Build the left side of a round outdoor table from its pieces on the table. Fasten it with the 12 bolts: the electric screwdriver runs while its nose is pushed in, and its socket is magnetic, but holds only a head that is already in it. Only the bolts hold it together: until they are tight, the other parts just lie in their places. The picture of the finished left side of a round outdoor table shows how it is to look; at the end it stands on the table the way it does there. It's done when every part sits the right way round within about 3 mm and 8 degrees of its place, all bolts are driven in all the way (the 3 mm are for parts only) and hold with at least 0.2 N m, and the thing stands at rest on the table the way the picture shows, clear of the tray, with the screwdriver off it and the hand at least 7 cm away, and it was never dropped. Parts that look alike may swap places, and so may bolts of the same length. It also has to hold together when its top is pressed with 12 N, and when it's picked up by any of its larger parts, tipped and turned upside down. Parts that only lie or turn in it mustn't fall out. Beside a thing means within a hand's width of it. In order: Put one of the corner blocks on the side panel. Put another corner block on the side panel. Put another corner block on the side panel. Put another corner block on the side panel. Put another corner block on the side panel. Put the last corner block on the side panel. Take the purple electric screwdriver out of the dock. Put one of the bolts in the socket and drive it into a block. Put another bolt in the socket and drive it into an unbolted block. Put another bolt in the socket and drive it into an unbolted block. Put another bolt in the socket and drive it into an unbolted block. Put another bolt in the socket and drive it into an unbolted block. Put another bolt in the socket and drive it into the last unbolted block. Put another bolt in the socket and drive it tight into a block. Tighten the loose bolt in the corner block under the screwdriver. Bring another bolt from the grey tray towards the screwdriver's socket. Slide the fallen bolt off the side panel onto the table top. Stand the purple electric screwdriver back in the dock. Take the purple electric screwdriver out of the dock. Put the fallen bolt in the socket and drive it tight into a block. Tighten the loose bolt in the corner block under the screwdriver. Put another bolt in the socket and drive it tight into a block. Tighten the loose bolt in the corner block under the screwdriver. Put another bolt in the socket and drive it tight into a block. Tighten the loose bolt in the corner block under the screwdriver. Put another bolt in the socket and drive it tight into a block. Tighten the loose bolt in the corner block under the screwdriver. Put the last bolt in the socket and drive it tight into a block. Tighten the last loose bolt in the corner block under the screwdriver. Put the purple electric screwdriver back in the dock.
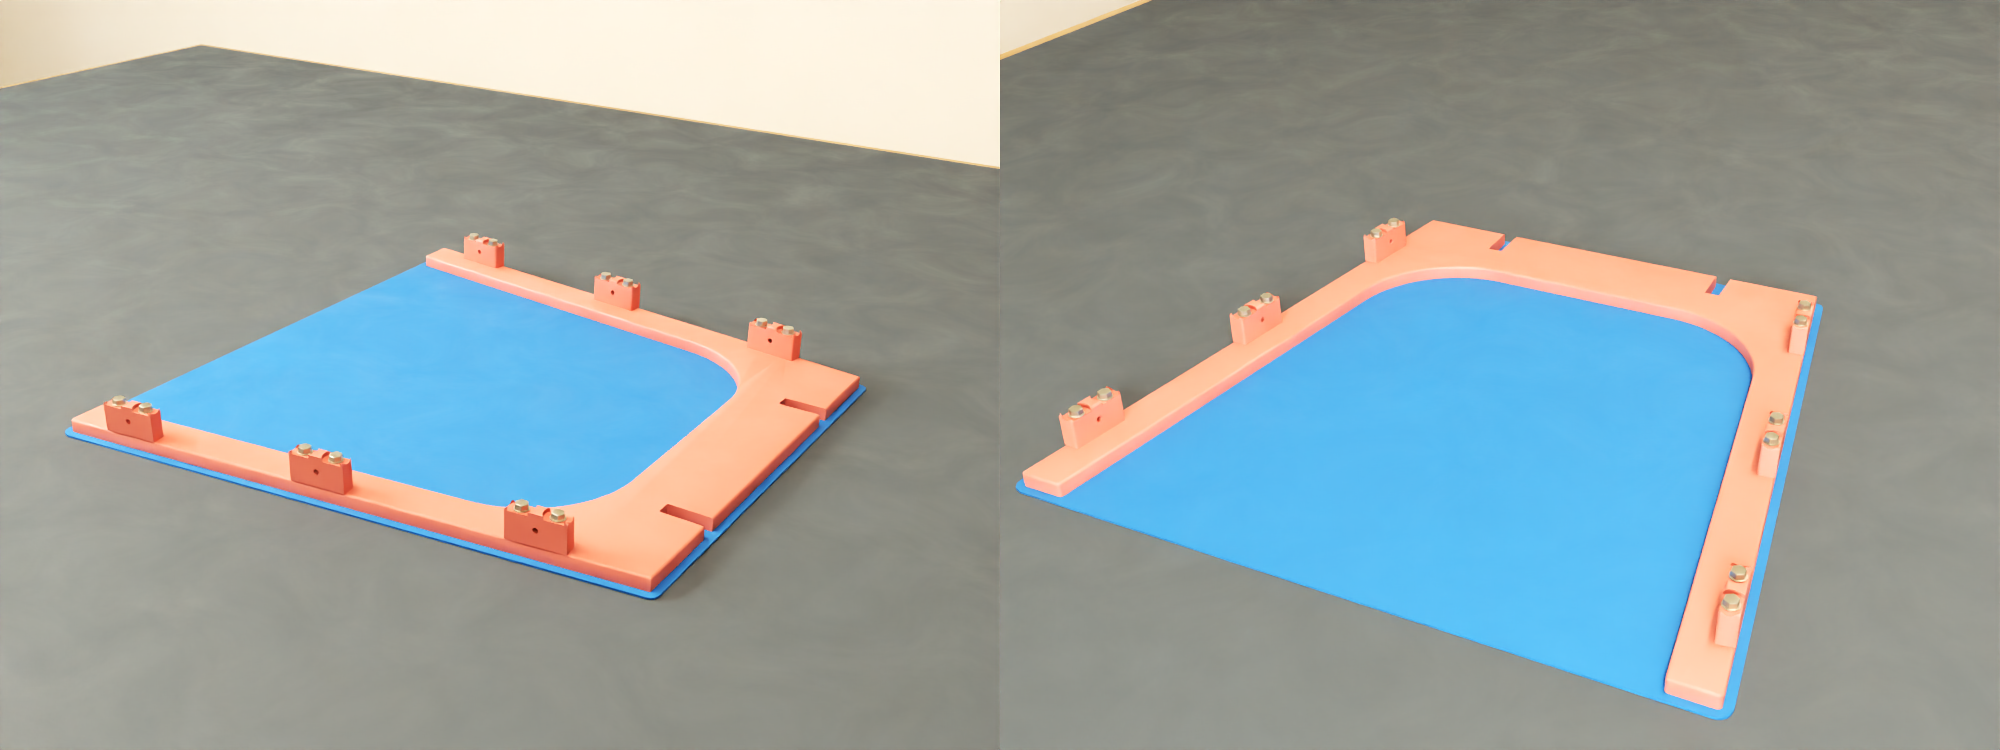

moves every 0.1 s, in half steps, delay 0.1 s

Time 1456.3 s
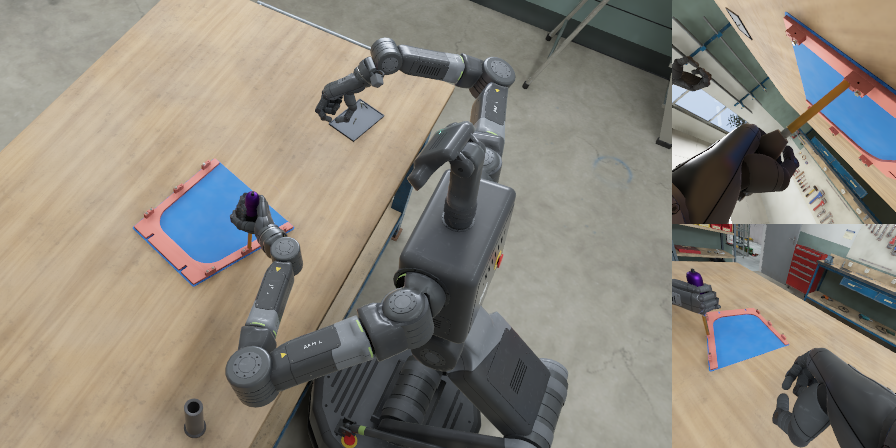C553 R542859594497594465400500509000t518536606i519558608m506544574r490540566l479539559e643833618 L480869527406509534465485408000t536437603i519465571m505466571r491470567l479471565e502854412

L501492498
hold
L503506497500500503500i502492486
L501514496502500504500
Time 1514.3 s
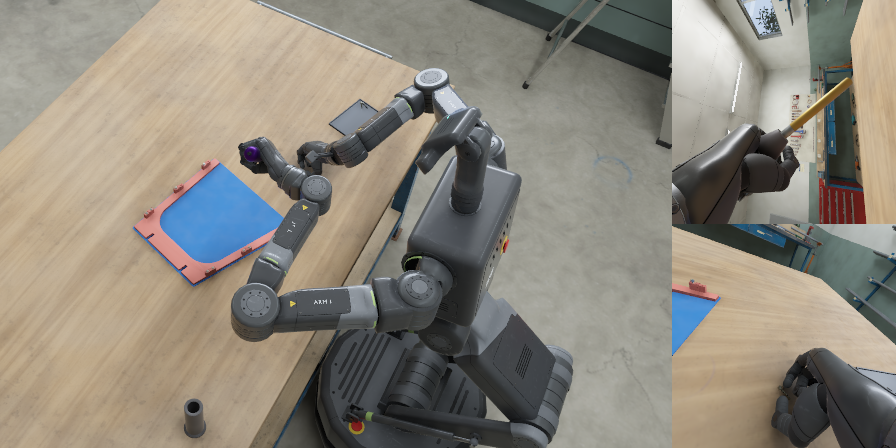C553 R528908592477597491453498588004t518533606i518561607m507543574r490540566l479539559e610853625 L482833536407536509511549414000t536437603i520465571m505466571r491470567l479471565e501833437

R501512498
R500514500
R502516501t500501502i500498501 Ll501489482
R502516501t500503500i500496499m500500499r500500499 Ll500489482
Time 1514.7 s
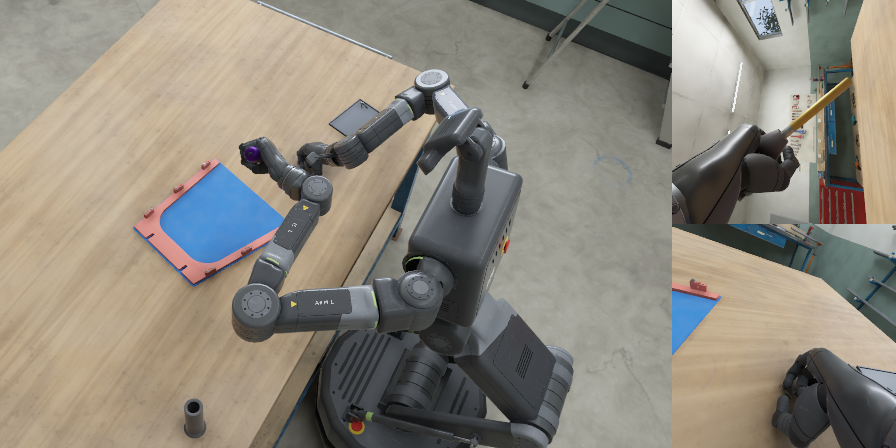C553 R528909592477597490453497588003t518534604i518561607m507543574r490540566l479539559e610853625 L483833536407536509511549414000t536437603i520465571m505466571r491470567l479471565e501833437

Rt501509497i501491496m500500497r500500497l500501498
Rt502514494i503487493l501500497
Rt501513495i502489494m500500497r500500497l501500497 Lr499489485
Rt501510497i501491497m500500497r500500497l501501497 Ll500490482
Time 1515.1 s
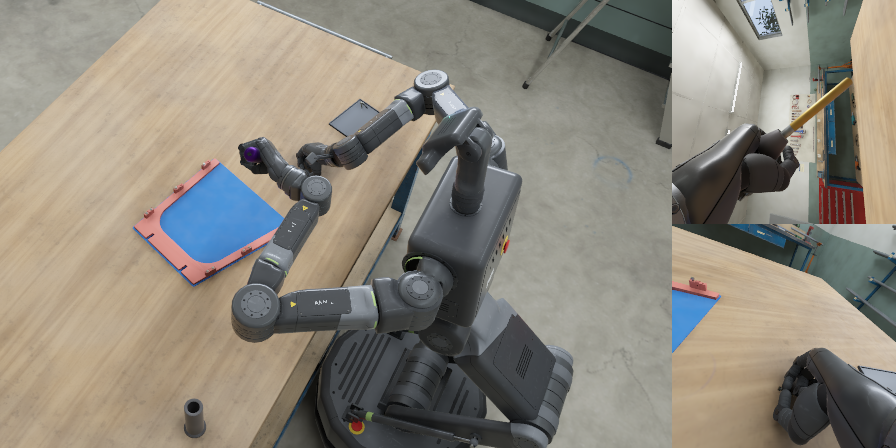C553 R527909592477597491453497588000t519540601i521554604m507543572r490540563l479539557e610854625 L482833536407536509511549414000t536437603i520465571m505466571r491470567l479471565e501833437

Rt501511496i499491496m500500497r500500497l500500498
Ri502490495m500500497r500500497l500500498
Rt502513494i501488494m500500497r500500497l500500498
Ri499487493m500500497l500501498
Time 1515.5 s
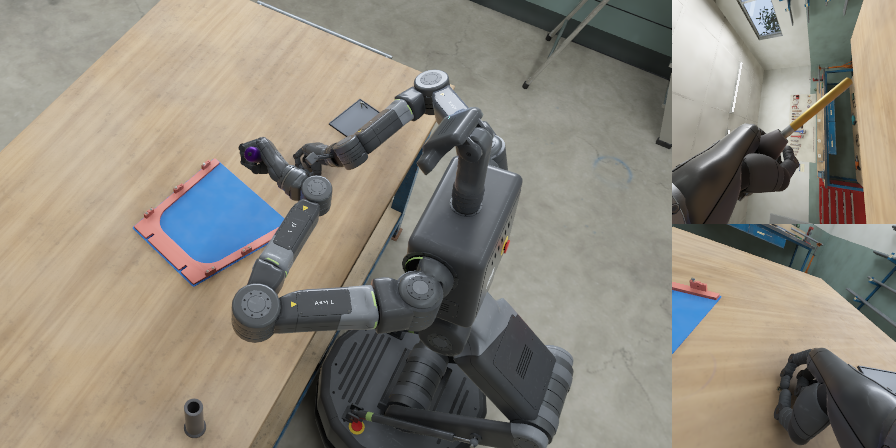C553 R527909592476597491453497588000t518541602i523554605m507543568r490540560l479539555e610854625 L482833536407536509511549414000t536437603i520465571m505466571r491470567l479471565e501833437

Rm500500497r500501498l500501498
Rm500500497r500501498
R504514501t503513493m500501498l500501499 Ll499490482
Rr500501499l500501499
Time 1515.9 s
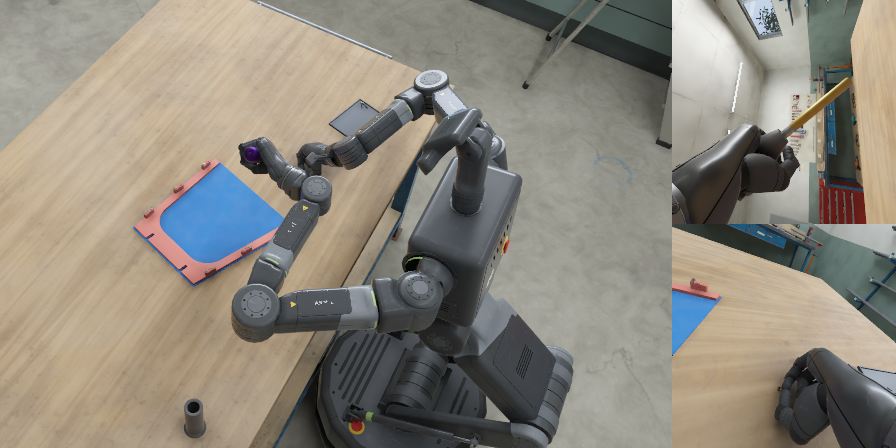C553 R527909592476597491453497588000t518541603i519554605m507543564r490541557l479540552e610854625 L482833536407536509511549414000t536437603i520465571m505466571r491470567l479471565e501833437

Rm500501499
Rm500501499r499501499l500501499
Rr499501499
hold
Rr500501499
hold
Rr500501500
R504512501
R504504501 Li501491487
R504496501
R504486501 Ll500490482
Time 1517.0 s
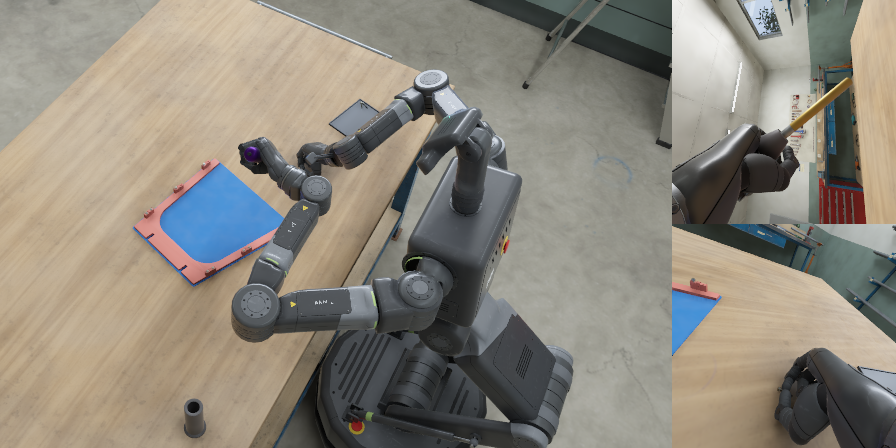C553 R527909592477597491453497588000t518541603i519554605m507545563r490543556l478542551e610854625 L482833536407536509511549414000t536437603i520465571m505466571r491470567l479471565e501833437

R506480499t503514492
R504476498t503514491i503488491
R503480500 Lr499489486
R500486500
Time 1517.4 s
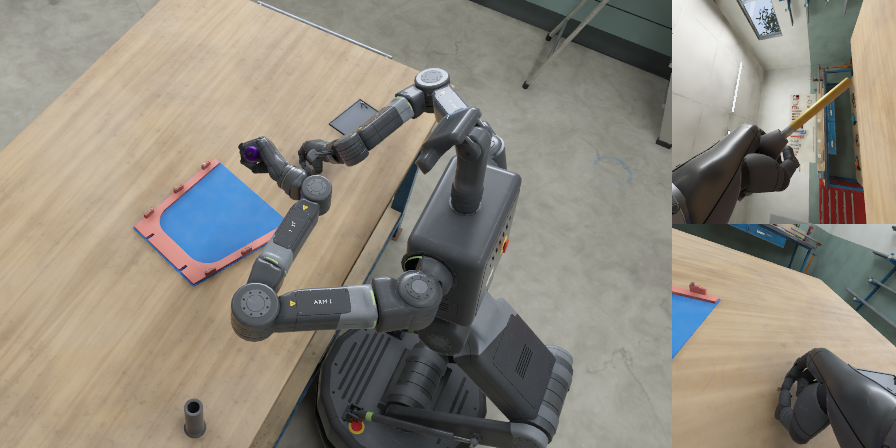C553 R528906592477597491454498589000t518541604i519554606m507545563r490543556l478542551e610853626 L482833536407536509511549414000t536437603i520465571m505466571r491470567l479471565e501833437

Li501491486
hold
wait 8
R501488498 Ll501489482
R501474498500498500500 Ll500489482
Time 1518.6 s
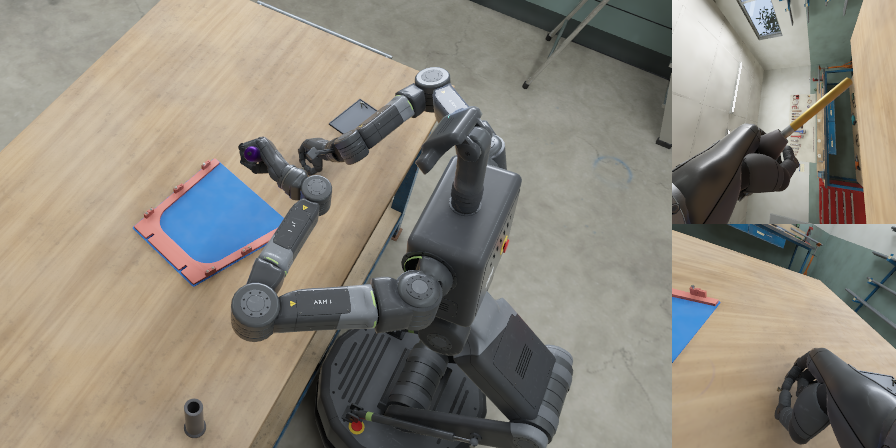C553 R528905592477597491453498588000t518541604i519554606m507545563r490543556l478542551e610852626 L482833536407536509511549414000t536437603i520465571m505466571r491470567l479471565e501833437

R496458492493492502500e508476506
R489448486485484506500
R481450476474472510500
R477462468466462511500
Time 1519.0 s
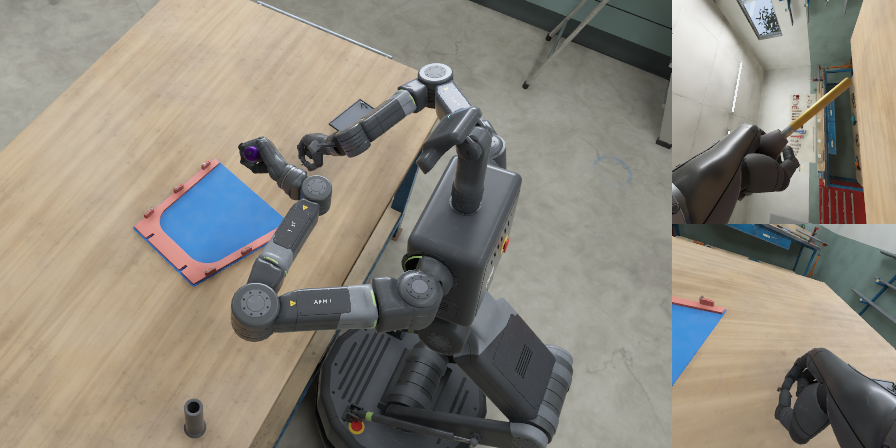C553 R527898591476596485449501586000t518541604i519554606m507545563r490543556l478542551e612848627 L482833536407536509511549414000t536437603i520465571m505466571r491470567l479471565e501833437

R472470464460458511500 Ll500490482
R471472463457456511500
R469474462456456513500 L503504497500498497500i502492486
R469474459457456514500 L504514495498496496500
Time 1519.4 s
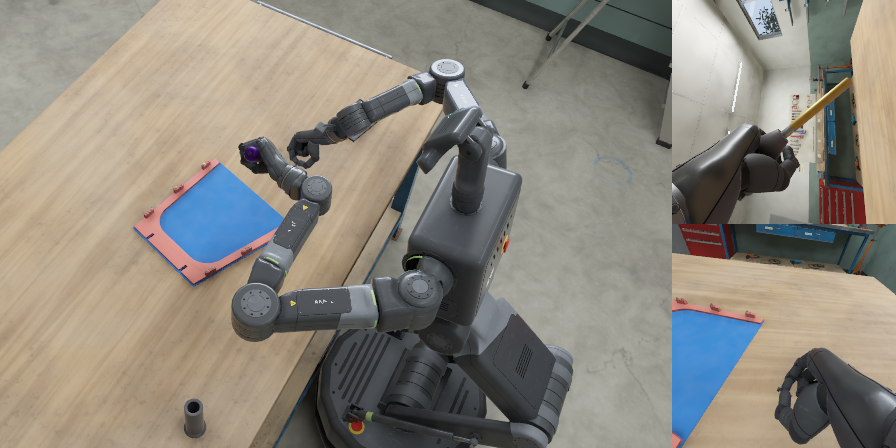C553 R521892583478587455427516567000t518541604i519554606m507545563r490543556l478542551e618846628 L482833536407536509511549414000t536437603i520465571m505466571r491470567l479471565e501833437

R469474459457456514500 L504532495496492492500
R468474461457458514500 L504544495496488489500
R469476465461462512500 L506560502496486486500l499490482
R473480470466466511500 L511568512494486488500
